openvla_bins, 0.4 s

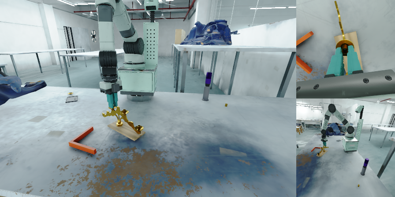R -176 31 715, 0 93 37, 67 -27 69, 14. Camera 401, 0 -93 -36

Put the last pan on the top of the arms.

128 125 127 128 128 128 78
